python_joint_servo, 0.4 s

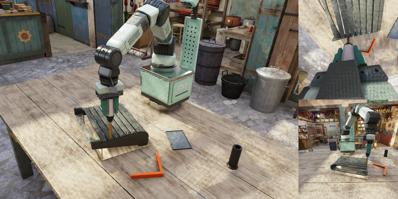R joints -34 49 -21 73 17 62 117, 548 185 243, -1 -3 -100, -96 27 0, 35. Camera 998 838 713, -63 -62 -47, -71 70 5
arm.servo_j([-0.591, 0.858, -0.371, 1.279, 0.291, 1.076, 2.035])
arm.gripper.move(0.035)

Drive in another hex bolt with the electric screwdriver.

arm.servo_j([-0.591, 0.862, -0.370, 1.285, 0.292, 1.064, 2.035])
arm.gripper.move(0.000)
